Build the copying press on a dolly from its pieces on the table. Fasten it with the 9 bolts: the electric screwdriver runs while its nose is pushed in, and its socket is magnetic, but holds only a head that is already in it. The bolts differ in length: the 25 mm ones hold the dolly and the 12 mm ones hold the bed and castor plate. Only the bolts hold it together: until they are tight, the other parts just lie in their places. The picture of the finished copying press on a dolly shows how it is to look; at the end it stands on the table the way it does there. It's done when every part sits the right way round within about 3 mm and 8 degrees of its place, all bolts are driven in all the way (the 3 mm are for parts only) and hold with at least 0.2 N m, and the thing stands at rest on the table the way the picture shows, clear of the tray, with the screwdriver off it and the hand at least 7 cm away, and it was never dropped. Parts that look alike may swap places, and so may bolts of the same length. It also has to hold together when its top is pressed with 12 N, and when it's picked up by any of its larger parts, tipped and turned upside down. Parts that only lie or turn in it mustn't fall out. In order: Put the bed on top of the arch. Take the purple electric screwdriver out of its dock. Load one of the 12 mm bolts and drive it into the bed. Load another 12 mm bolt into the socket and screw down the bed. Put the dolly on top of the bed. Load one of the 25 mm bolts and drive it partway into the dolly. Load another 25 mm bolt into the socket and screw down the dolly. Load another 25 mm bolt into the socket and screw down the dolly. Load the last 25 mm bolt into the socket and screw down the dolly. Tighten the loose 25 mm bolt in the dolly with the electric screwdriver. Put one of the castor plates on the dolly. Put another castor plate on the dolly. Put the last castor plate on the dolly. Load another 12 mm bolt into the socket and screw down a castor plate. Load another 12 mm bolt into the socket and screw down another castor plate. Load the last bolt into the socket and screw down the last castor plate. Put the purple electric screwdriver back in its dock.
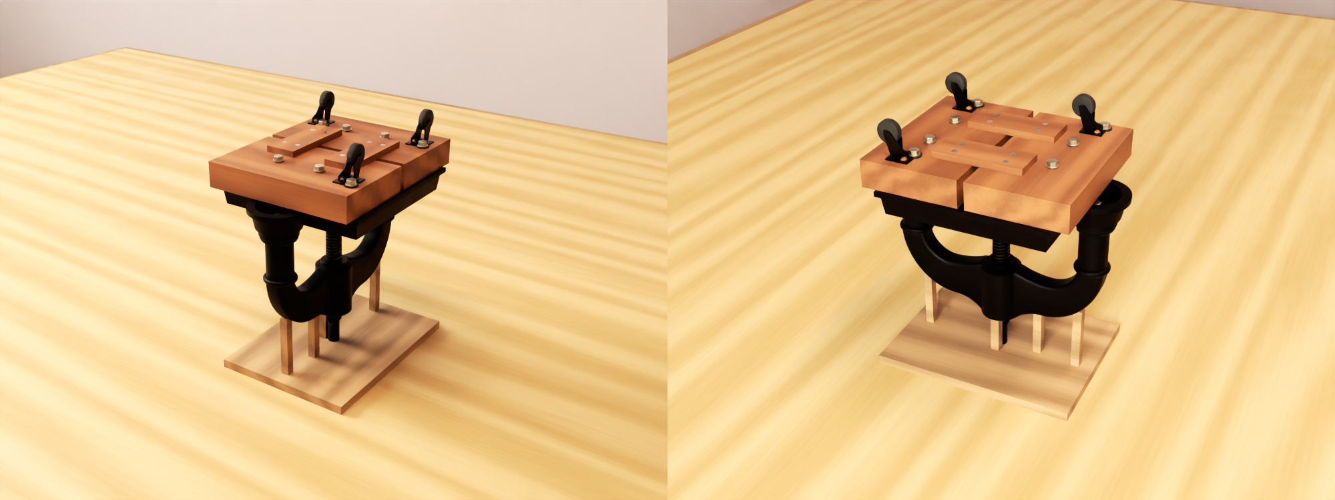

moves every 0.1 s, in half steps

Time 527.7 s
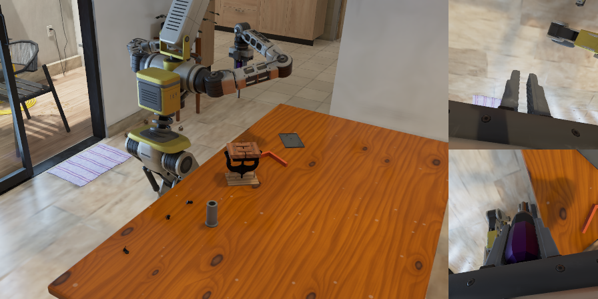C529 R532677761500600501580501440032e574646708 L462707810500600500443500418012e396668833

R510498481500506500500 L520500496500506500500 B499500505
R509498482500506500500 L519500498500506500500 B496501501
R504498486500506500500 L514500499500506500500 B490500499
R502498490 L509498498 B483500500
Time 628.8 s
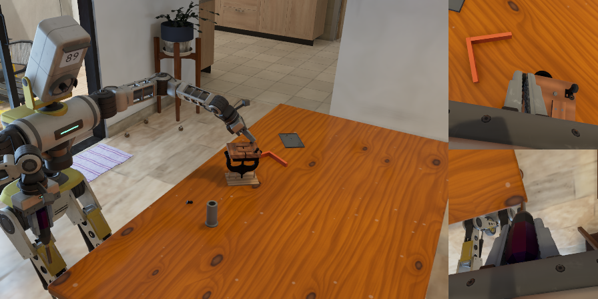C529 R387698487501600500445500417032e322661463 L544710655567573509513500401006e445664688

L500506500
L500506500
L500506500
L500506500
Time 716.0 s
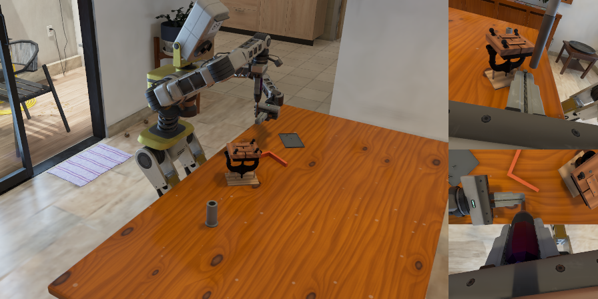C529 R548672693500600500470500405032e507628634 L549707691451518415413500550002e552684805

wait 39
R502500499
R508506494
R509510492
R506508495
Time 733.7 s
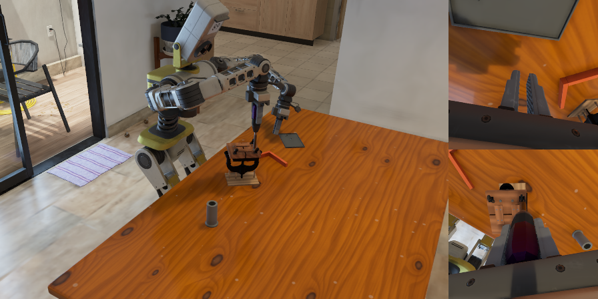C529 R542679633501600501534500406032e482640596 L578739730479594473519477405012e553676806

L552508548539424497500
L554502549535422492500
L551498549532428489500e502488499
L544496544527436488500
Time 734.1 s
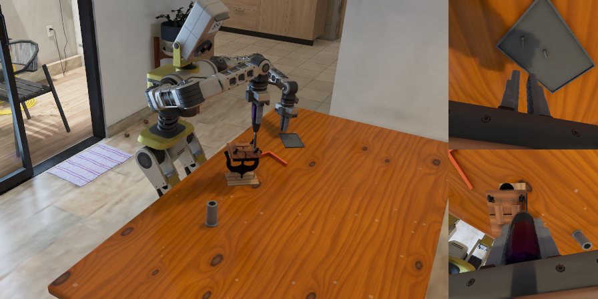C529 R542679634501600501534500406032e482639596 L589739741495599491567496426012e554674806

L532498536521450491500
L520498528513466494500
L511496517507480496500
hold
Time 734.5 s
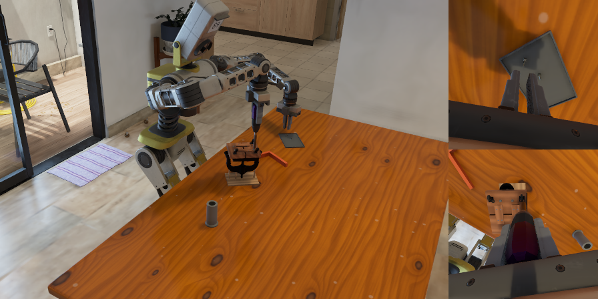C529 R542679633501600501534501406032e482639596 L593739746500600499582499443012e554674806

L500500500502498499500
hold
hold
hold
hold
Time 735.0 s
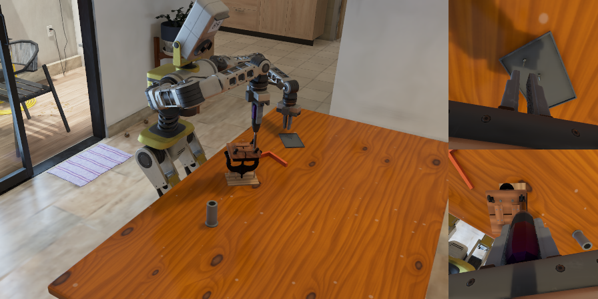C529 R542679634501600501534501406032e482639596 L593739746501600500582499443012e554674806

hold
hold
hold
hold
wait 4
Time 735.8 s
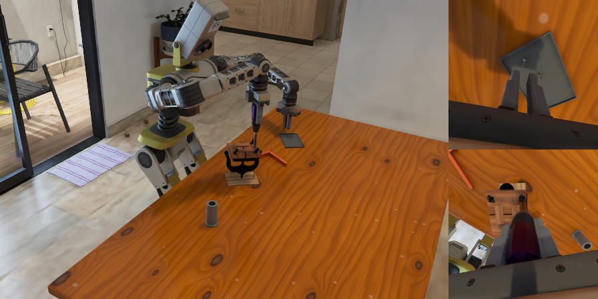C529 R542679634501600501534501406032e482639596 L593739746501600500582499443012e554674806

hold
hold
hold
hold
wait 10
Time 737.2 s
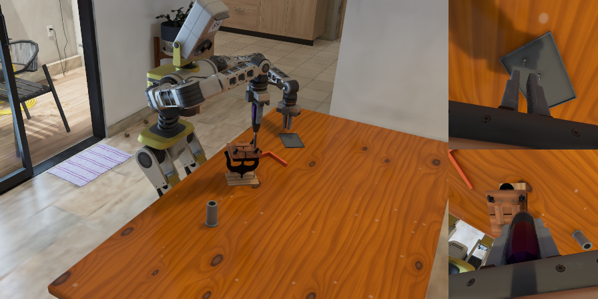C529 R542679634501600501534501406032e482639596 L593739746501600500582499443012e554674806

hold
hold
hold
hold
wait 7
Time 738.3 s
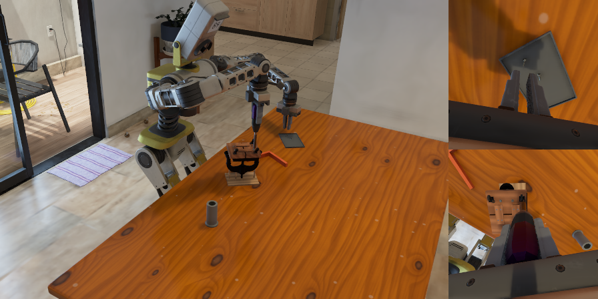C529 R542679634501600501534501406032e482639596 L593739746501600500582499443012e554674806

hold
hold
hold
hold
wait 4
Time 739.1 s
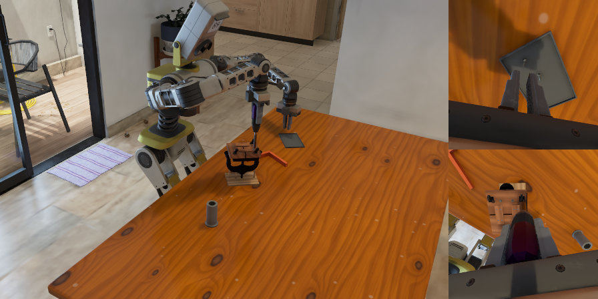C529 R542679634501600501534501406032e482639596 L593739746501600500582499443012e554674806

hold
hold
hold
hold
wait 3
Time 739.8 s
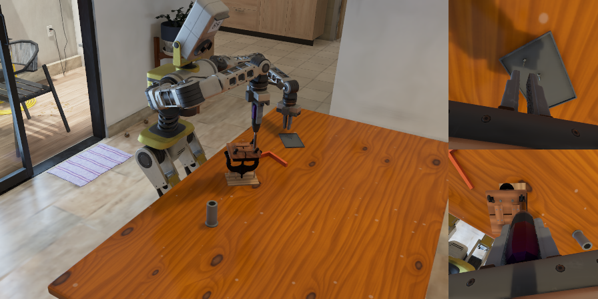C529 R542679634501600501534501406032e482639596 L593739746501600500582499443012e554674806

R500500500 L500510500
R502504499 L500522500
R502508499 L500534500
R502508499 L500540500
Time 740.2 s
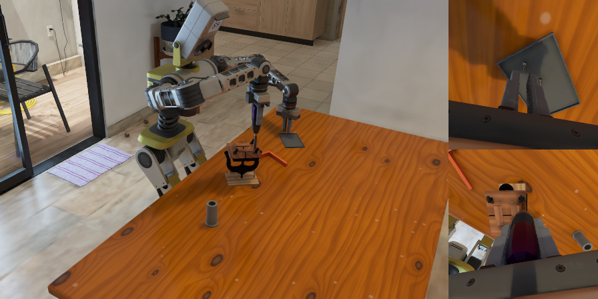C529 R543681633501600501534501406032e482639596 L593745746500600500582499443012e554675805

R500506500 L498536501
R500504500 L500526500
R500504500 L500518500
L500510500500500500495
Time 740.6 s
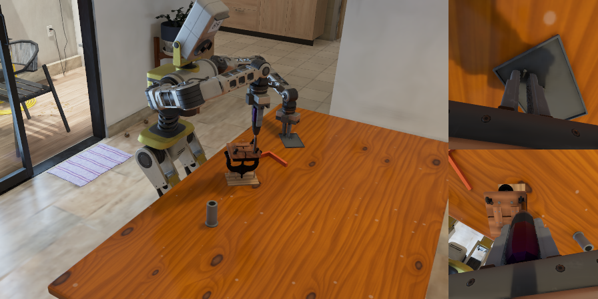C529 R543682633501600501534501406032e482640596 L593750746500600500582499443012e555677804

L500504500
R498498501 L500502500
hold
hold
L501500502
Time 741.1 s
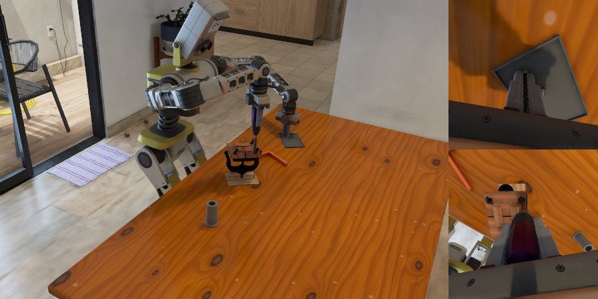C529 R543682633501600501534501406032e482640596 L593750746501600500582499443004e555677804

L502500506
hold
L501502502500500500495
hold
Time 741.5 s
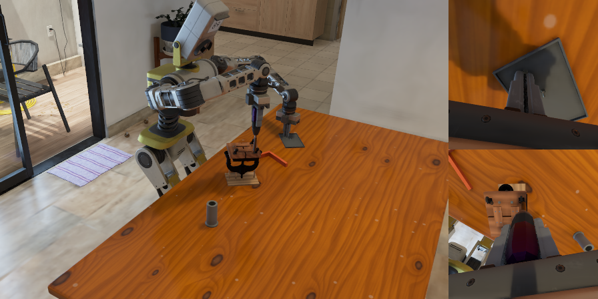C529 R543682633501600501534501406032e482640596 L593750746500600500582499443002e554677805

hold
hold
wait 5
Re521554493 Le491530502
hold
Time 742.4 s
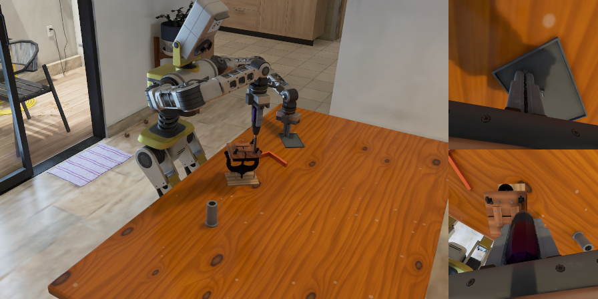C529 R543682634501600501534500406032e483644595 L593750746501600499582499443002e554679804

hold
R500496500
hold
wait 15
R500500500
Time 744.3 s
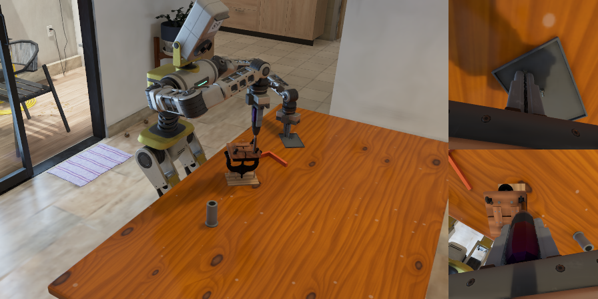C529 R543682633501600501534501406032e484647595 L593750746501600500582499443002e553681805

R500506500
R500508500
R500504500
R500502500
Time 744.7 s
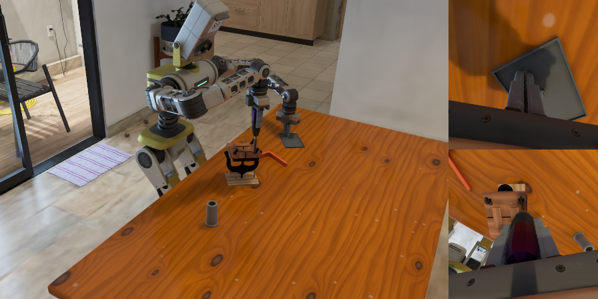C529 R543683633501600501534500406032e484648594 L593750746501600499582499443002e553681805

hold
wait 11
R500510500
R500514500
R500514500
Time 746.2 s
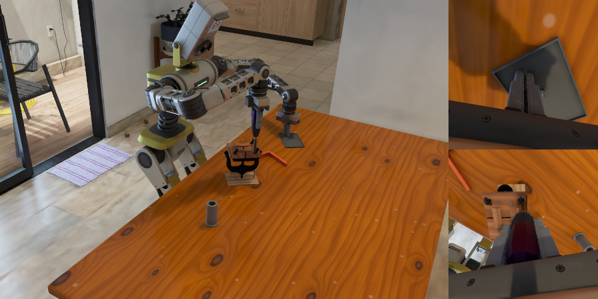C529 R543684633501600501534500406032e484648594 L593750746501600500582499443002e553681805

R500514500
hold
hold
hold
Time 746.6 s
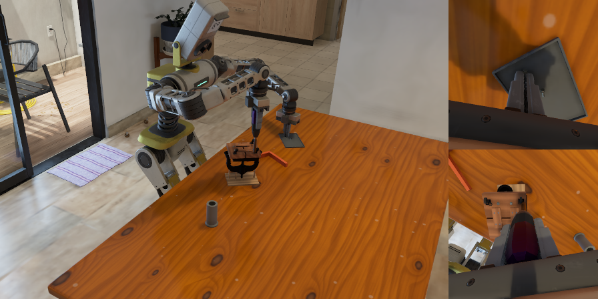C529 R543684633502600501534500406032e484648594 L593750746501600500582499443002e553681805

hold
Re506520498
R502512499 L500500500
L500494500
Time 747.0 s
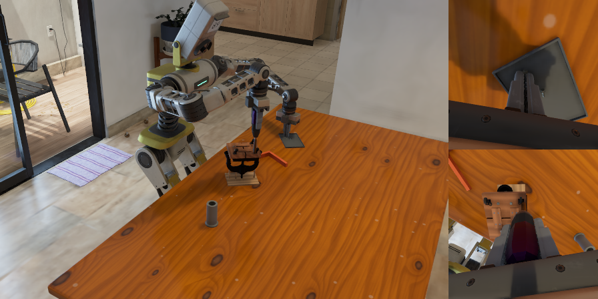C529 R543685633501600501534501406032e485650594 L593750746501600500582499443002e553680805

R500512500 L500488500498502501500
R500512500 L498480491496510501500
L489478483493520504500
L478480474485536507500
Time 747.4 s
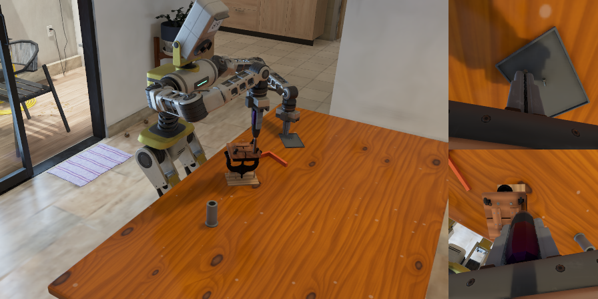C529 R543685633501600501534500406032e485650594 L591746744498600496575498434002e553679805

L468484467479550509500
L454488460473564512500
L447490455470572511500
L447490455465574508500
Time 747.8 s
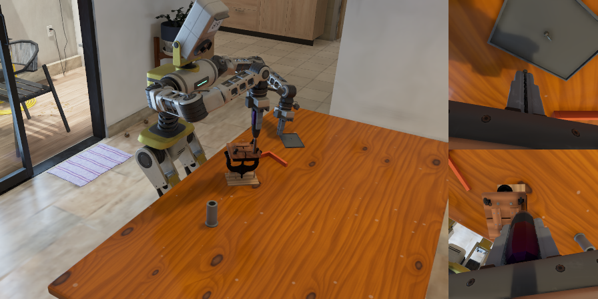C529 R543685633501600501534500406032e485650594 L581744735484597480536486408002e552678806

R500512500 L449488454461576506500
L449484457457574502500
L449482457455572498500
L453478459451568494500
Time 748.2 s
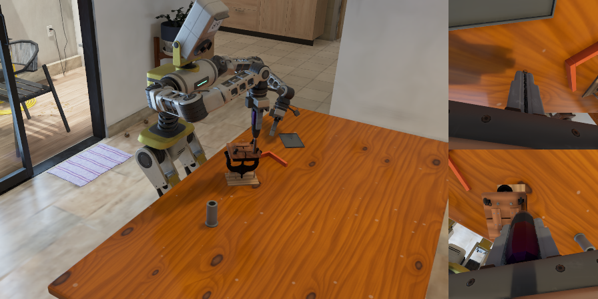C529 R543685633502600501534500406032e485650594 L570740726468587463485456411002e551679807

L456474456448566491500
L460470455446562485500
L463466455444560482500
R500512500 L467462457441554479500
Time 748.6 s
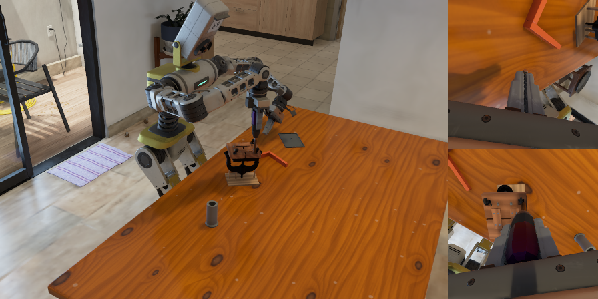C529 R543685633501600501534500406032e485651594 L562733716456573447445432452002e551680807

L468458459440550477500
L471456459437544474500
L474456459435540471500
L479454462432534468500
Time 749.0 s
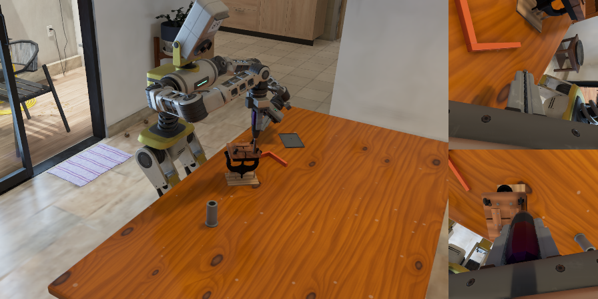C529 R543685633501600501534500406032e485651594 L555723707450553432424435506002e550682808

L485450463430528465500
L489448465430522459500
L493450467432518458500
R500512500 L493458467440514462500
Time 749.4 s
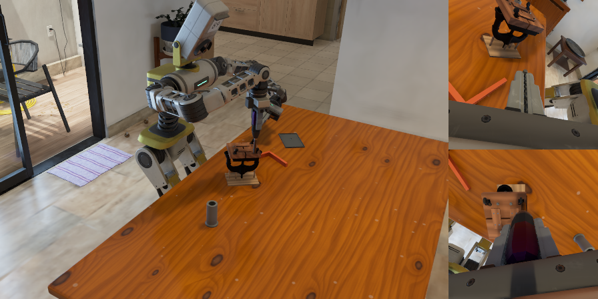C529 R543685633501600501534500406032e485651594 L553712700450529418414473543002e548684809

L489464465450510468500
L486474465465506477500e503524487
L486484467479502484500
L490492475
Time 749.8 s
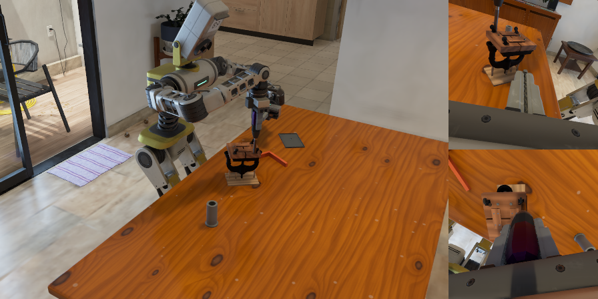C529 R543685633501600501534500406032e485651594 L550707693451518415413498550002e548690806

L493498482
L495500491500500500500
hold
hold
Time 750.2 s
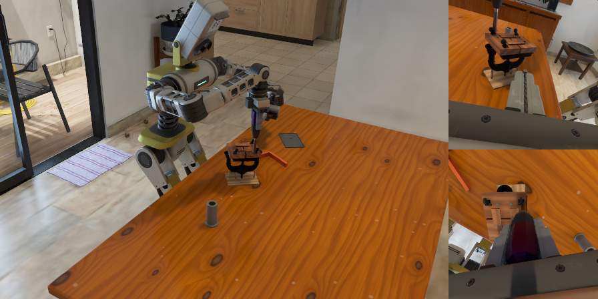C529 R543685633501600501534500406032e485651594 L549707691451518415413498550002e548691805

hold
L502500499
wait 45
R502510499
R502508499
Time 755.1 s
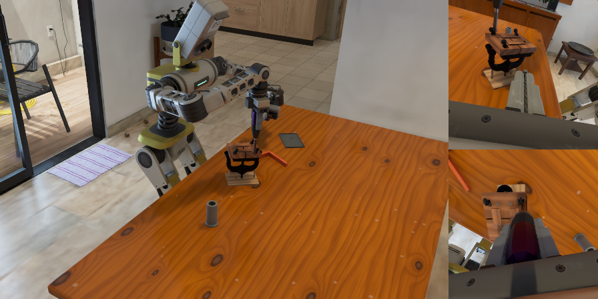C529 R543685633501600501534500406032e485651594 L549707691451518415413498550002e549691805

R502504499e496490501
R500500500
R500494500e494482502
R500486500
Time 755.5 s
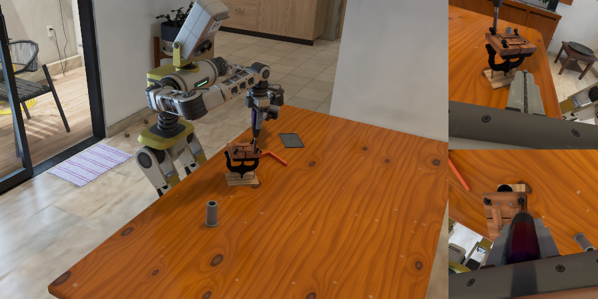C529 R543684633501600501534500406032e484648594 L549707691451518415413498550002e549692805

R500480500e495474504
R500466503e496464508
R500464513500504500500
R503468529500508500500
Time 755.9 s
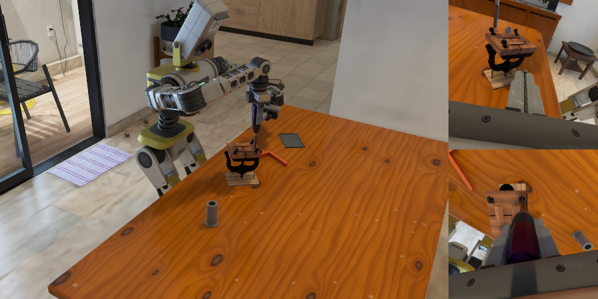C529 R543679634501600501533501406032e484642596 L549707691451518415413498550002e549692805

R507468546500512500500
R508472566500516500500
R509478583500520500500
R508484595500522500500
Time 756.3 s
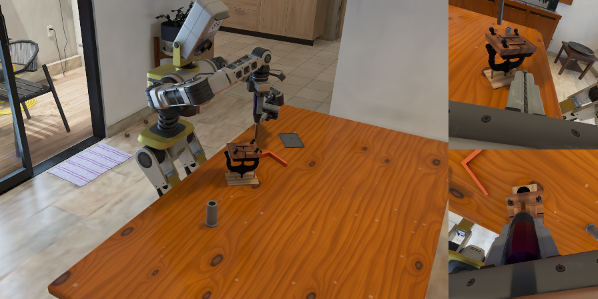C529 R544674648501600501521501402032e490637603 L549707691451518415413498550002e549692805

R507484600499524498500
R507484603500526500500
R509484602500526500500e538468568
R509486599502524499500
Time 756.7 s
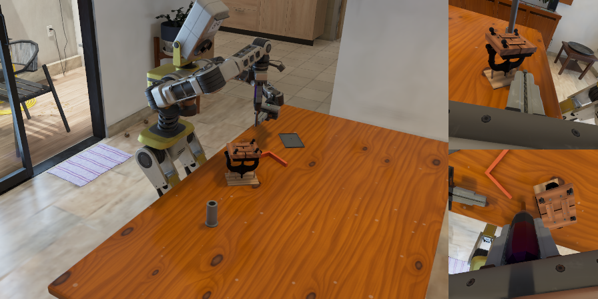C529 R546670670500600500503500400032e500631616 L549707691451518415413498550002e549691805

R506488596502524499500
R506494586500522500500
R506502573500518500500
R505506553500514500500
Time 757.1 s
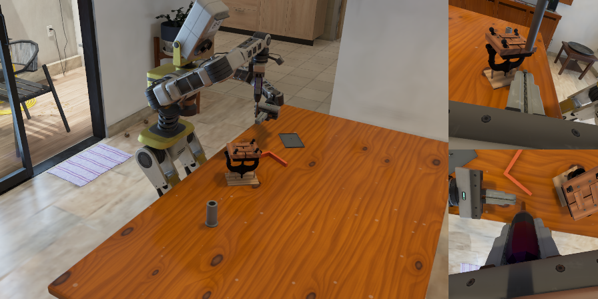C529 R547670688500600500487500401032e506627631 L549707691451518415413498550002e549691805

R504508533502510499500
R501510514
R500510503500500500500
R499506498
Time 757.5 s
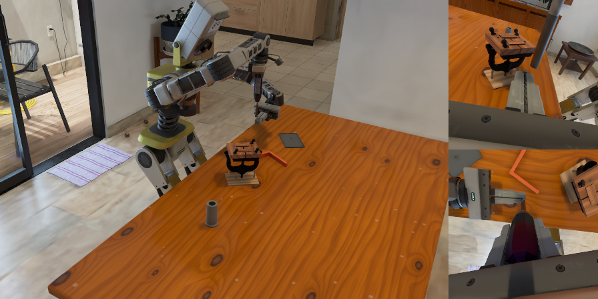C529 R548672693501600501482501402032e507627634 L549707691451518415413498550002e549691805

hold
hold
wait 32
R502498499
R509502495
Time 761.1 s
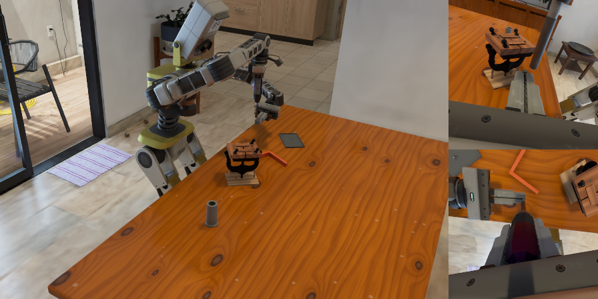C529 R548672693501600501482501402032e507628634 L549707691451518415413498550002e549691805

R512508493
R506508495
R502506499
R498504501
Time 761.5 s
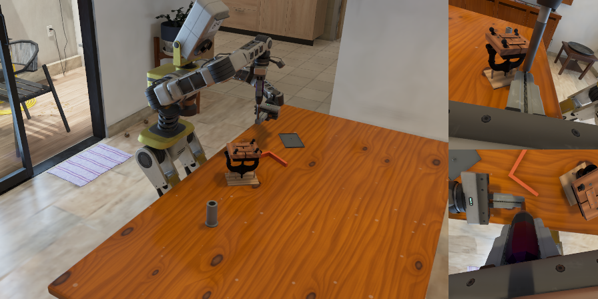C529 R549674692501600501482501402032e508629633 L549707691451518415413498550002e549691805

R498504501500494500500
R500502500500480500500
R500500500500470500500 L500498500
R500500500500466500500
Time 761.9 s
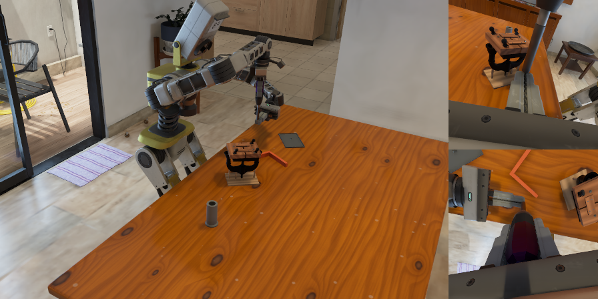C529 R549675692501600500495501400032e508630633 L550707691451518415413498550002e549691805

R500500500500464500500
R500500500500464500500
R500500500500464500500
R500500500500464500500
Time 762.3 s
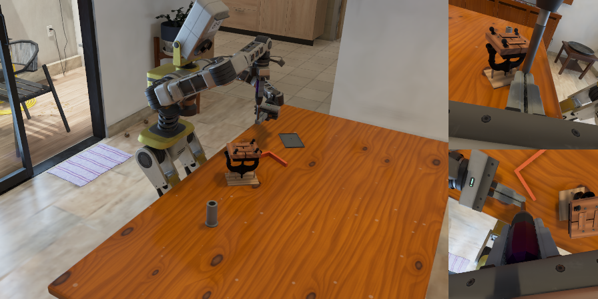C529 R549674692501600501522500402032e509631633 L550707691451518415413498550002e549691805

R500500500500464500500
R500500500500464500500
R500500500500464500500
R500500500500464500500
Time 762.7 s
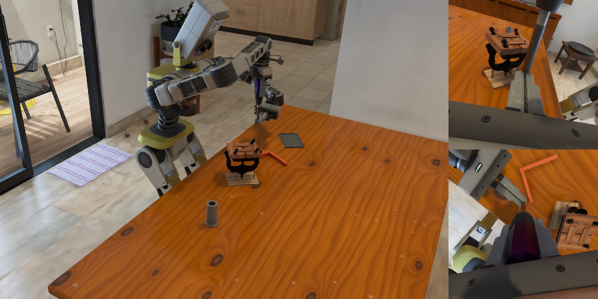C529 R550674692501600501548500412032e510633633 L550707691451518415413498550002e549691805

R500500500500464500500
R500500500500464500500
R500498500500464500500
R500498500500464500500
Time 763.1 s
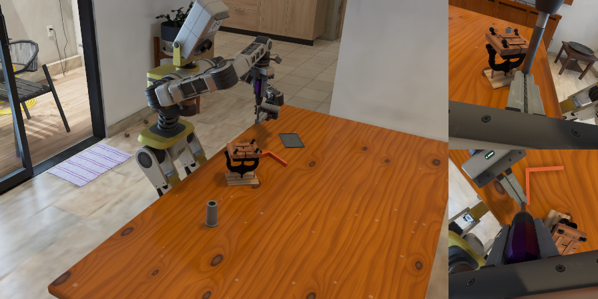C529 R550675692500600501570500428032e511635632 L550707691451518415413498550002e549691805

R500498500500466500500
R500498500500466500500
R500498500502472499500
R500498500502490499500
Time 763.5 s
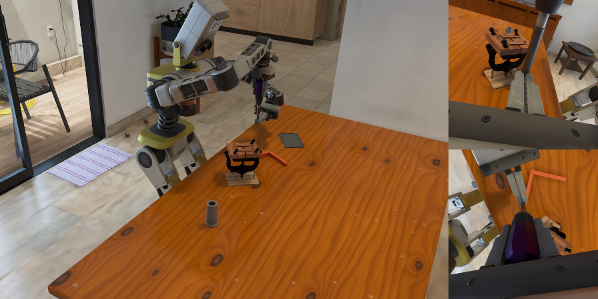C529 R550675692500600501585500447032e511636632 L550707691451518415413498550002e549691805

R500498500500504500500
R500498500500506500500
hold
hold
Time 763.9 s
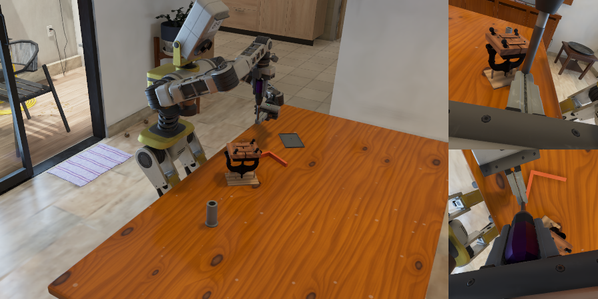C529 R550675692500600501584500445032e511636632 L550707691451518415413498550001e548691805

hold
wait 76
L500500500500500500514
L500500500500500500511
hold
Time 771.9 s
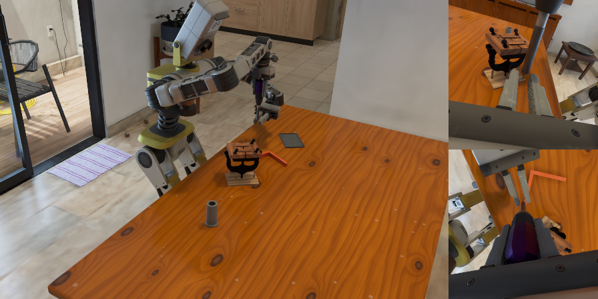C529 R550675692500600501584500445032e511636632 L550707691451518415413498550014e549691805

hold
R499498498 L501500504
R495496494 L503502510
R492492481500502500500e489490483 L510504518501500502500
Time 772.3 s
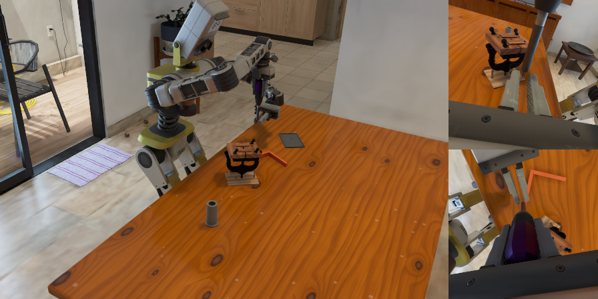C529 R549675691500600501584500445032e511636631 L550707692451518415413498550012e548691805

R488488463500506500500e477482469 L516508526508498506500
R484488443500510500500 L519514529517496514500
R480492423500514500500 L518524524530494524500
R477496410501518502500 L514534520545490536500
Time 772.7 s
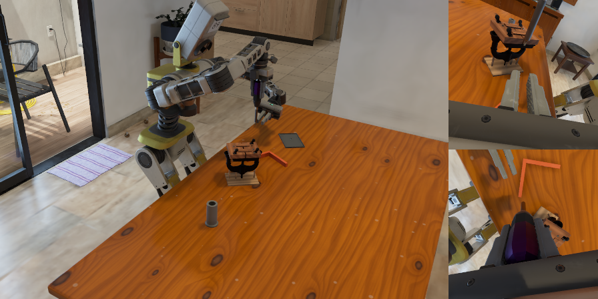C529 R546673679501600501580500440032e505634621 L553710698451523416413482546012e548687808

R477496403501520502500e446496428 L510542512557486544500
R478498404498520501500e437484436 L508544509565482547500
R480502416498518501500 L509546511568476548500
R484512433500514500500 L513548515568472545500
